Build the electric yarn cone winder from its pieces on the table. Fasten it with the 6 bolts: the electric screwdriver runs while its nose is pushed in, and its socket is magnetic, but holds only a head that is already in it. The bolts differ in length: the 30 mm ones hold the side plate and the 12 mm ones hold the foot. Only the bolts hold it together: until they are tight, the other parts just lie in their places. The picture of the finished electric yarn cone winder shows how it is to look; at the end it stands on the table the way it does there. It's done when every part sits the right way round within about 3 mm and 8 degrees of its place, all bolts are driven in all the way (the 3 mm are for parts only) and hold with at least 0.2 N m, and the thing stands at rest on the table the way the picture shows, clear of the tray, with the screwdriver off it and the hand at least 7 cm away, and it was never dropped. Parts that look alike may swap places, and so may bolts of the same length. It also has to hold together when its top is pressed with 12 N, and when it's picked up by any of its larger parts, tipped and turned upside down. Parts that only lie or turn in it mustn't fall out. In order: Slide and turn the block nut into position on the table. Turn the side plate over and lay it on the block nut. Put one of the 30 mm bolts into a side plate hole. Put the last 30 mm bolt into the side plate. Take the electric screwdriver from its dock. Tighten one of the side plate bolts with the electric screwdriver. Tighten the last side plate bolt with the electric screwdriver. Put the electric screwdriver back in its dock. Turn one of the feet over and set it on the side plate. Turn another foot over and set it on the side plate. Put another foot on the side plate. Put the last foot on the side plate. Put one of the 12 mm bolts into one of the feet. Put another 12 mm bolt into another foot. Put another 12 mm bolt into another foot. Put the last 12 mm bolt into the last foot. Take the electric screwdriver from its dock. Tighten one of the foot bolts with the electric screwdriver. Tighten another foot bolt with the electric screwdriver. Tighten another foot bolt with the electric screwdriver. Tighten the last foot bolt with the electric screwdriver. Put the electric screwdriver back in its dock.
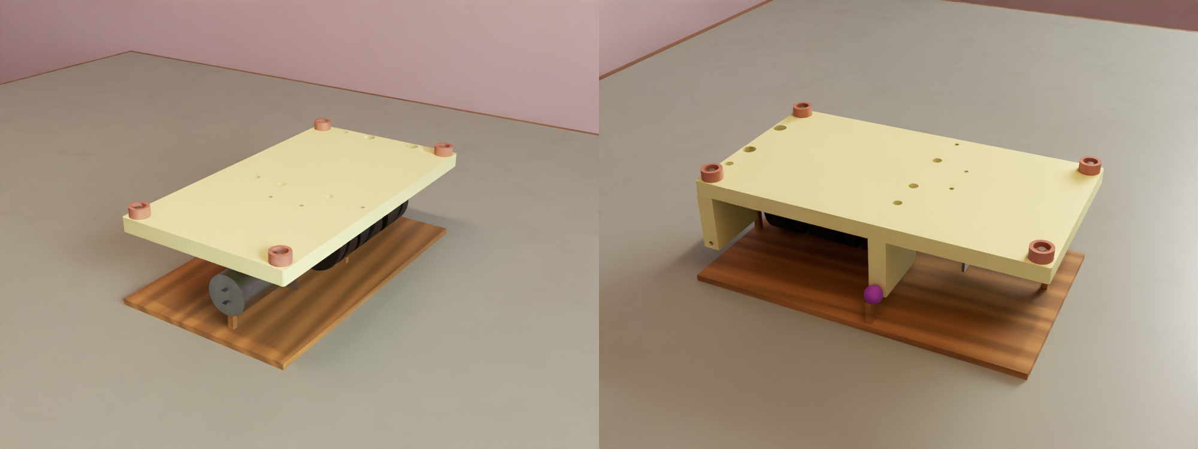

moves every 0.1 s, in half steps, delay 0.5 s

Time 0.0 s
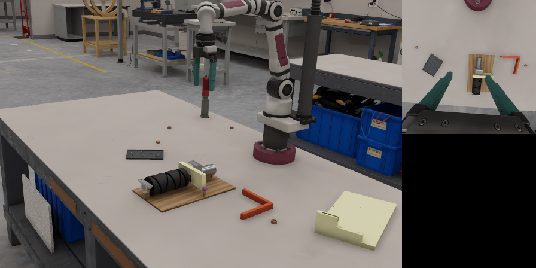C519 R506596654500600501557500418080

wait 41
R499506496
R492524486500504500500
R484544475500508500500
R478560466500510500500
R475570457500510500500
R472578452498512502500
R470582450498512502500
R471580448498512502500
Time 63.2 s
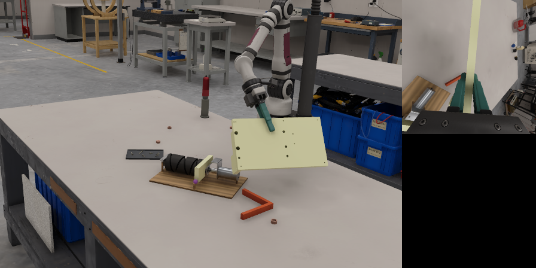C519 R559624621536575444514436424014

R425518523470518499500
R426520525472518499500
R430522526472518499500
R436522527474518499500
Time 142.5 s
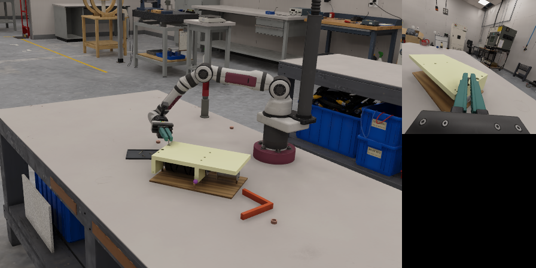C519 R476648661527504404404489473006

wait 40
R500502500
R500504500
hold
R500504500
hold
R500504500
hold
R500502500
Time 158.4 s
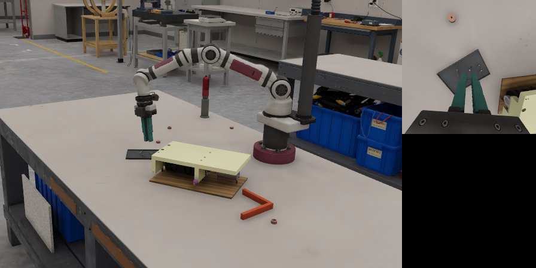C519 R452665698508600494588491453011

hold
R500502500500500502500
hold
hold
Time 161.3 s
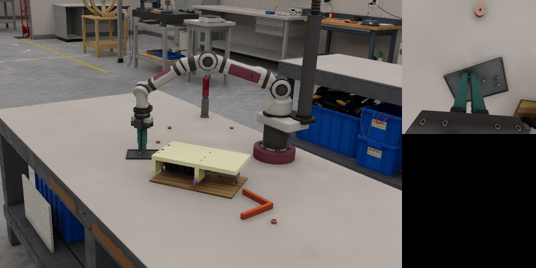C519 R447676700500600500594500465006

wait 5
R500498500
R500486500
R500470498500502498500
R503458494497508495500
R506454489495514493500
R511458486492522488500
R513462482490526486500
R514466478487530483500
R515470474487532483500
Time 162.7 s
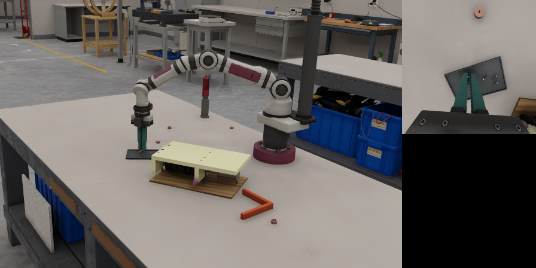C519 R447672700500600500593500464006

R515474474487534481500
R517474475489532482500
R517474475489532480500
R517474475489532480500
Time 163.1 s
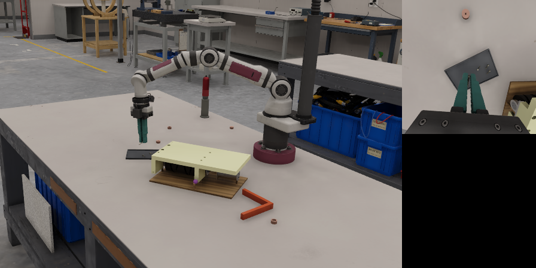C519 R449663697507600493586490450006

R515476474487532479500
R513476474487530479500
R513478474490530478500
R515480474490530478500
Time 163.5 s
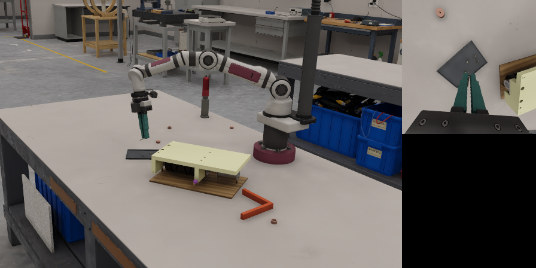C519 R452657691517597482570476433006

R515482474490530478500
R514482476490530476500
R512484476490530476500
R513484474490530476500
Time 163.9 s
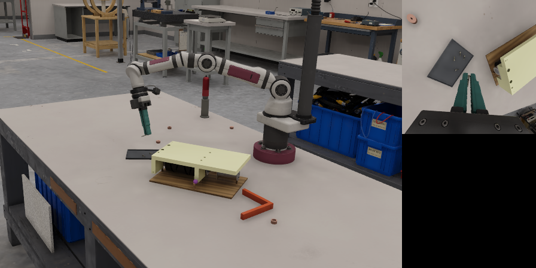C519 R454652686525592470549462422006

R513484474492528474500
R512486476492528474500
R514488476490526474500
R514488476490526474500
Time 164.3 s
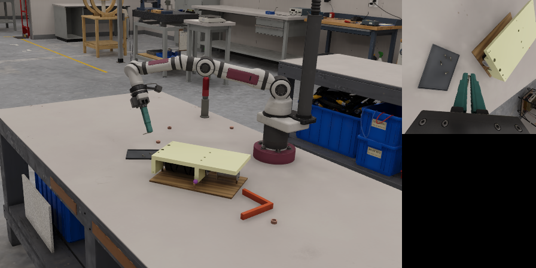C519 R457648681531585458524451416006

R512488476491526472500
R511488474491526472500
R511490474491526472500
R511490474493526472500
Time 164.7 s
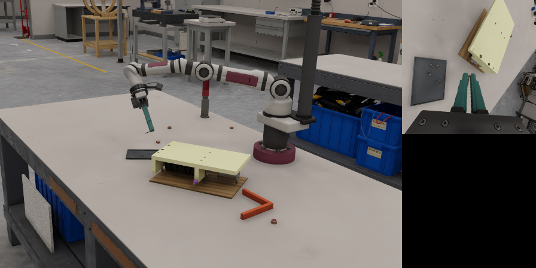C519 R460645676536577447497444417006

R512492476493524470500
R512494476491522470500
R510496475491522470500
R510496475491522470500
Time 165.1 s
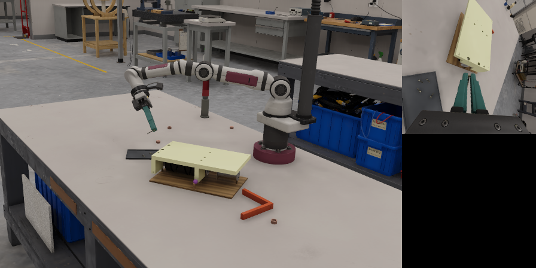C519 R462642670539564434467443425006

R510498475492522468500
R509498475492522468500
R509498475492520468500
R510500475492520468500
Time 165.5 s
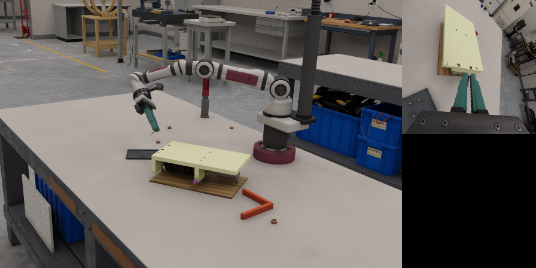C519 R465641664540552424444448436006

R510502475490518468500
R510504475490518468500
R510504475490516468500
R508506477490516468500
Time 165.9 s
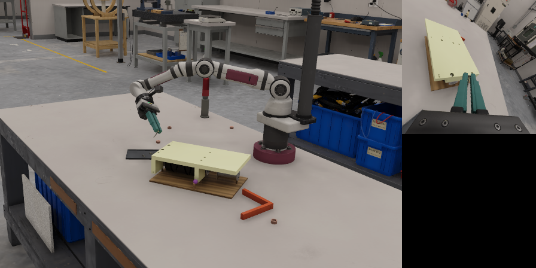C519 R466640660538540416426458447006

R508510479489514470500
R508514479491514470500
R505516483492510476500
R504518489495506483500
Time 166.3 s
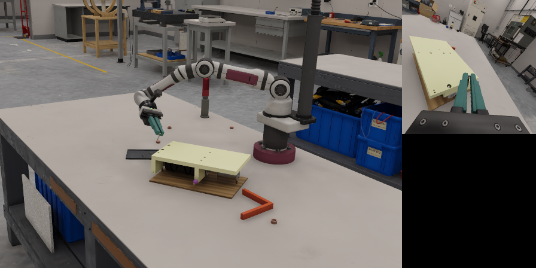C519 R469641654533523409411477462006

R503518494496504491500
R500518498
R500516500500502498500
R500514500
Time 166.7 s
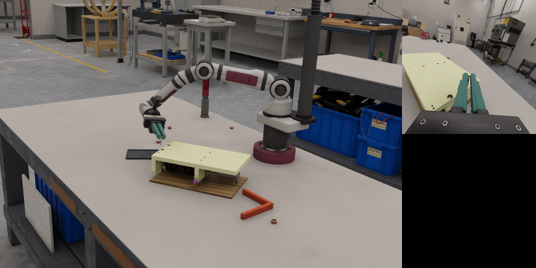C519 R470643650528511405405492471006

hold
hold
hold
hold
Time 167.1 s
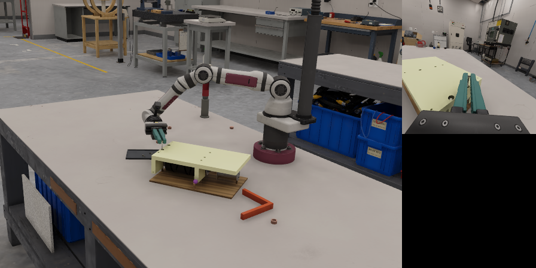C519 R471647649526507404404497473006

hold
hold
hold
hold
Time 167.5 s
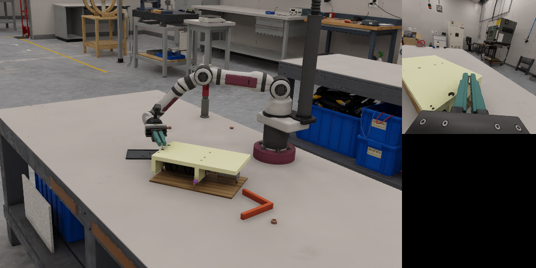C519 R471648649526508404404498474006

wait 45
R502502500498500500500
R502504500
hold
hold
hold
hold
hold
hold
R500502498
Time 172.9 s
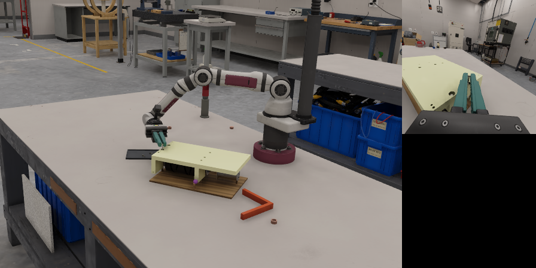C519 R471649649526507404404498474006

hold
R500504500
hold
hold
R500500500
R500502500
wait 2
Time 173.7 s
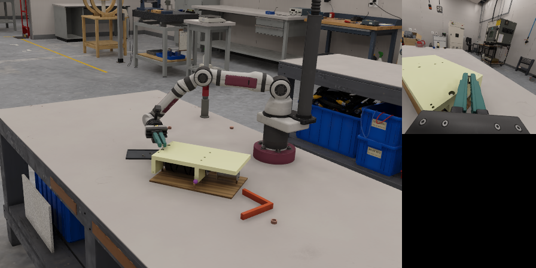C519 R471649649526507404404498474006

hold
R500502500
hold
hold
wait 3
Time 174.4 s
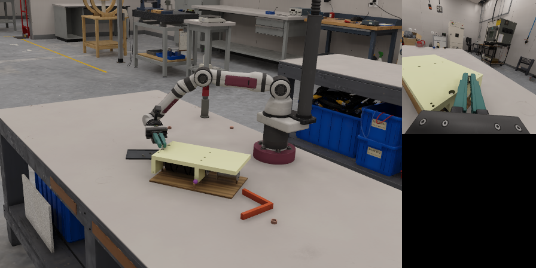C519 R471650649526507404404498474006

hold
hold
hold
hold
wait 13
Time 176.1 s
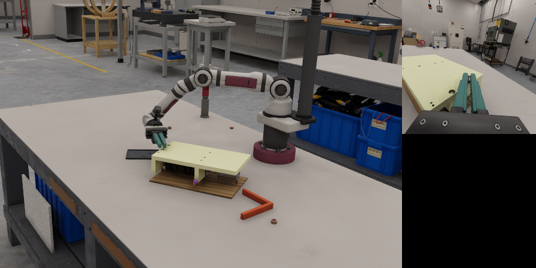C519 R471650649526507404404498474006

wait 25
R500502500
hold
R500502500
hold
hold
hold
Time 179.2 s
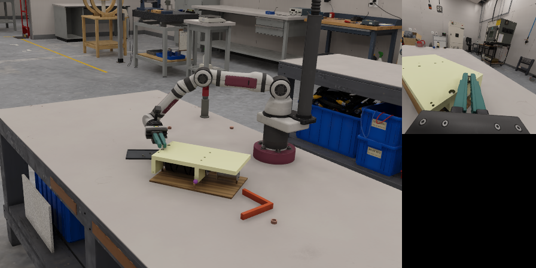C519 R471650649526507404404498474006

hold
hold
hold
R500500500500500500515
R500500500500500500512
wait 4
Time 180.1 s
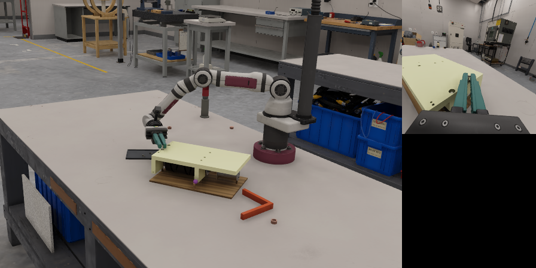C519 R471650649526507404404498474006

hold
hold
hold
hold
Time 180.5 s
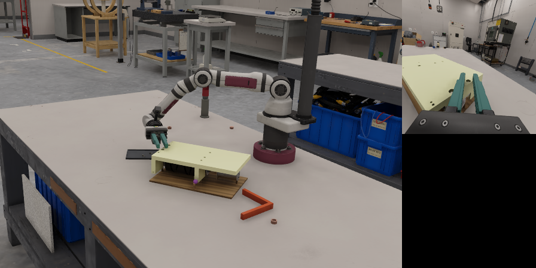C519 R471650649526507404404498474018

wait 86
R502498500
R501488504
R502476513502500500536
R507470532508500501500
R512468549514500502500
R514468568520500504500
R518470582524500504500
R523474596528502505500
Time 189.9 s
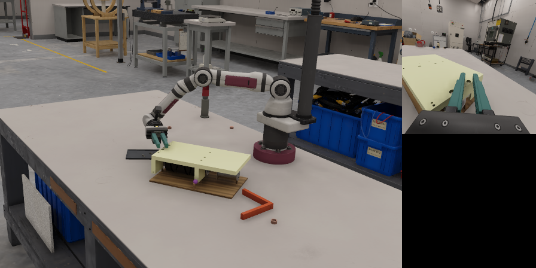C519 R471649649526507404404498474018

R527476600530502505500
R526478602530500503500
R524482604530498503500
R522484604532500504500
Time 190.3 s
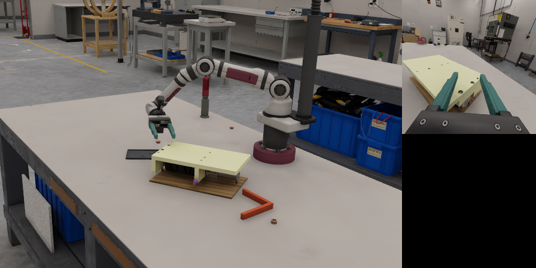C519 R474642660525518405403498475054

R520482603531500506500
R520480603530500505500
R520480605530500505500
R520482605532500504500
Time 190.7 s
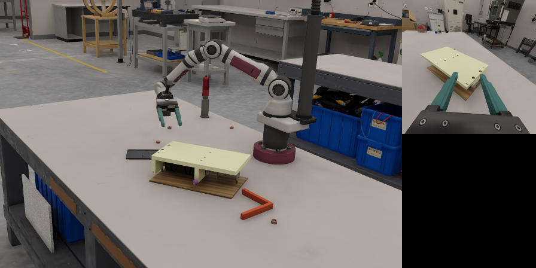C519 R479637681521538410403500477054

R520484605532500504500
R520486605532502504500
R519486607532502504500
R521486609532500504500
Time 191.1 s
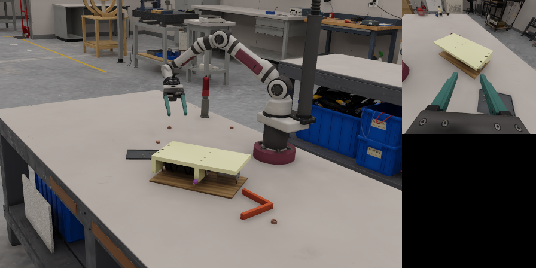C519 R483633702518556419402501478054

R523488612531500506500
R523486610531502506500
R523486612532502504500
R523488612532502504500
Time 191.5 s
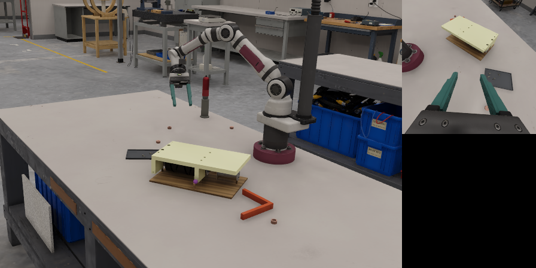C519 R488630727515575435402503481054

R523490610531502506500
R523490608531502506500
R523488608532502504500
R523486612534502504500
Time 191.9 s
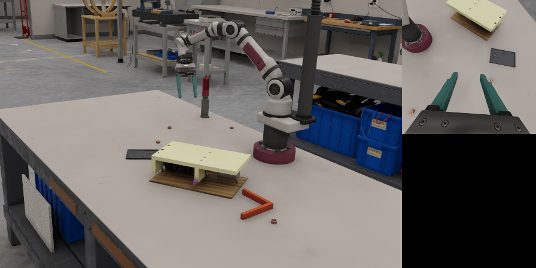C519 R492627746511586450402503483054

R522486616533502506500
R522490616533502506500
R520492613532502504500
R521488611532502504500
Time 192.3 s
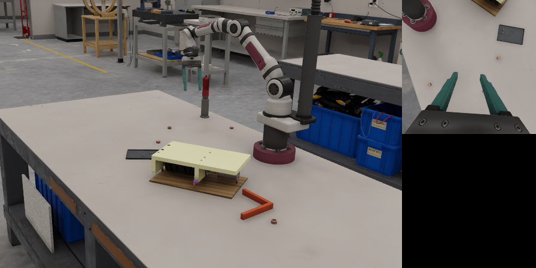C519 R497625768507595469401503485054

R520486613533502506500
R524488614533502506500
R526490614533502506500
R525492610533502506500
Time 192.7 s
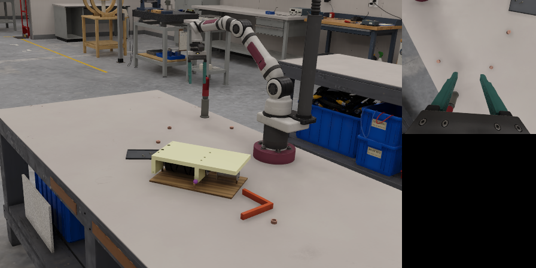C519 R502622791503599490401502487054

R520492603531502506500
R516492590526502505500
R513494573522502504500
R508498544
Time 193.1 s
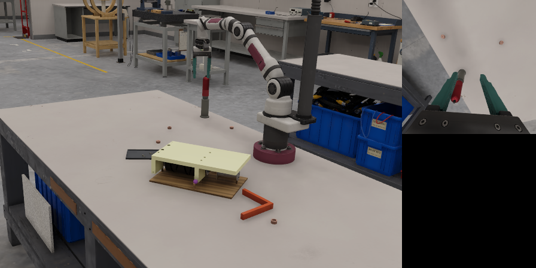C519 R507620814500599511401501489054

R503498519508500501500
R499500506
hold
hold
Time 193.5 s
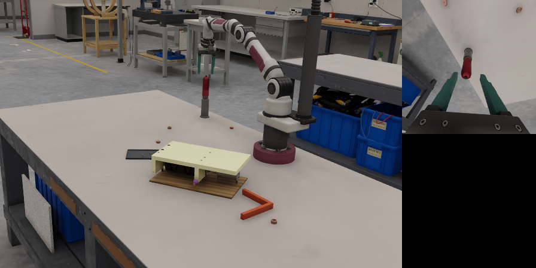C519 R511618833497596529400500490054

R500504500
R500518502
R497536504
R498552502
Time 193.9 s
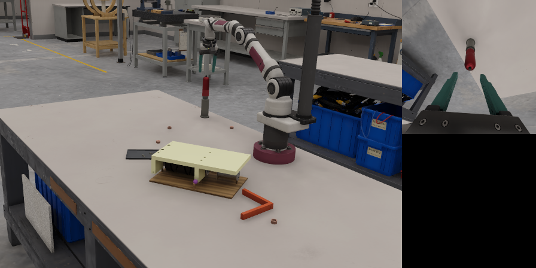C519 R512618837496594534400500491054

R496564499
R496570501
R495570503
R497564504
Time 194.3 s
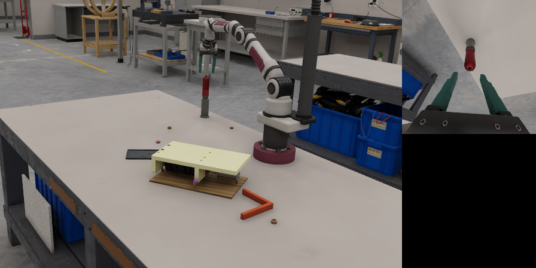C519 R512621837497594534400500491054

R500556502
R500542500
R500530500
R500516500
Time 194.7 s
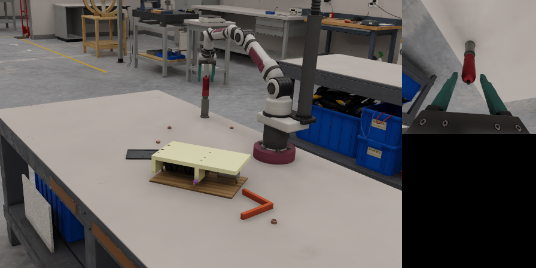C519 R511634838497594534400500491054

hold
hold
hold
R500498500500500500460
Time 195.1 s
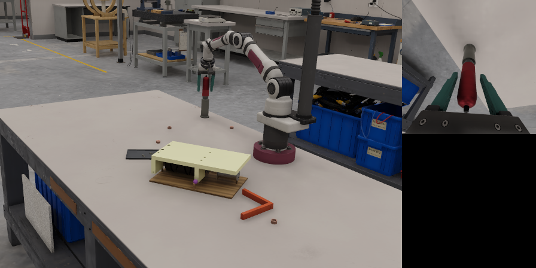C519 R511645838497594534400500491054

R500498500500500500460
R500500500500500500460
R500500500500500500460
R498500500500500500464
hold
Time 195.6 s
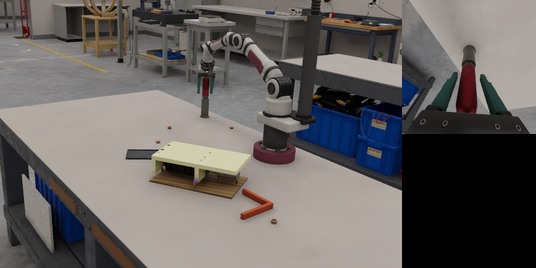C519 R511646838497594534400500491054

hold
hold
hold
hold
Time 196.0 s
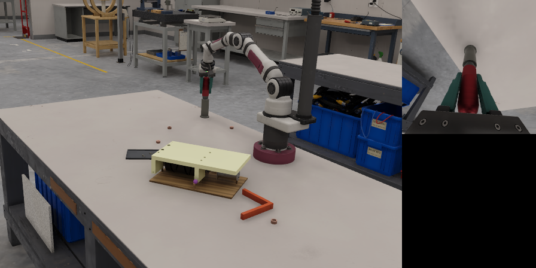C519 R511646838497594534400501491034

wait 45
R496496499
R496474499
R496448499
R500426500
R500416498
R499414492
R495422483
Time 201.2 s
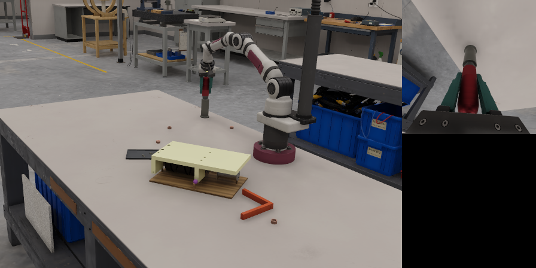C519 R511643838497594534400500491034

R492436464
R486454441
R485474416
R483488400
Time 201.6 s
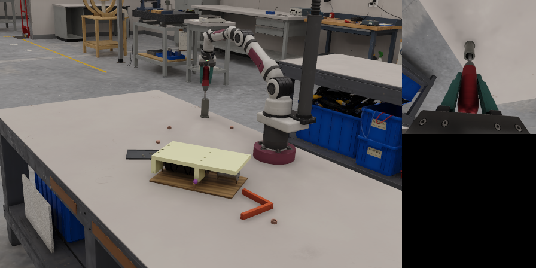C519 R511628837497594534400500491034

R481498391
R479502389
R480504385
R480502385
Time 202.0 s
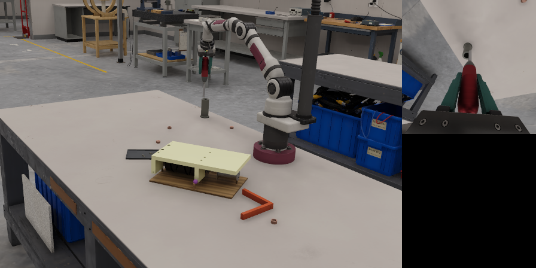C519 R508619826496594535400500491034

R480500385
R480500387
R480498387
R480498387
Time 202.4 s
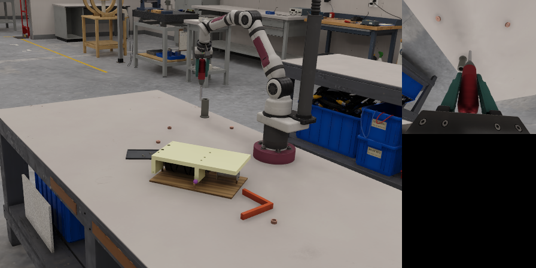C519 R504619804496594535400500491034

R481500389
R481502391
R479500391
R479500391
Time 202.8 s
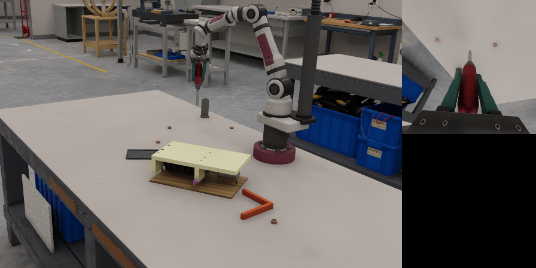C519 R500619781497594535400500491034

R481502389
R484504387
R482500387
R481498389496500499500
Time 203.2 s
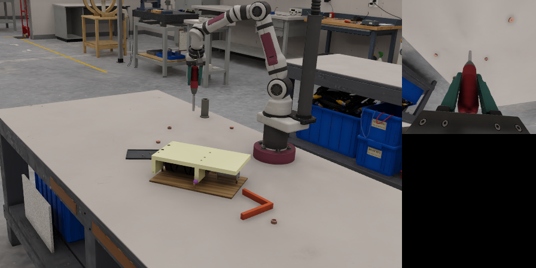C519 R496619758497594535400500491034

R479498389
R477500388
R477502388
R479504389
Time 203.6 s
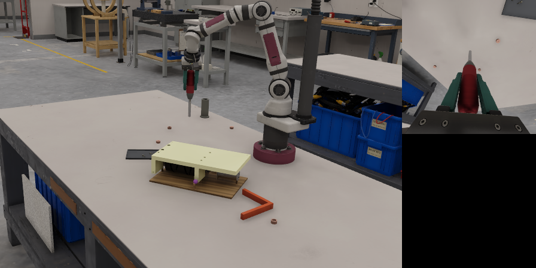C519 R492619736497593535400500491034

R480504387
R480502387
R481500389
R483498391
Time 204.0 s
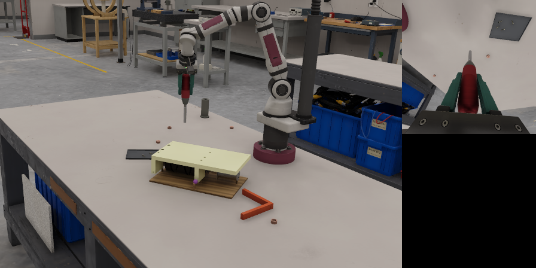C519 R487619713497594535400501491034

R483498393
R482498399
R485498414
R490498433
